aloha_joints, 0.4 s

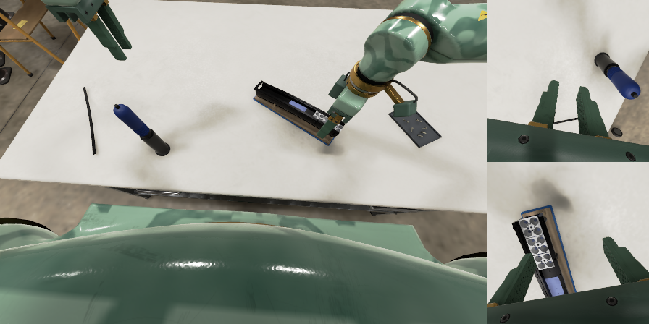R joints 120 50 -116 122 -113 87 169, 439 -213 120, 1 0 -100, -82 58 0, 84. L joints 108 54 -76 106 149 -135 13, 490 278 258, 0 0 -100, -100 1 0, 24. Torso joints 237. Base. Camera 167 4 484, 36 2 -93, 7 -100 0
[1.885, 0.951, -1.335, 1.845, 2.597, -2.360, 0.227, 0.22, 2.094, 0.867, -2.027, 2.132, -1.971, 1.518, 2.955, 0.77, 0.237, 0.000, 0.000, 0.000]

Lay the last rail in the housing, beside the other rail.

[1.851, 0.985, -1.312, 1.862, 2.581, -2.362, 0.161, 0.22, 2.119, 0.877, -2.032, 2.125, -1.950, 1.529, 2.841, 0.77, 0.237, 0.000, 0.000, 0.000]
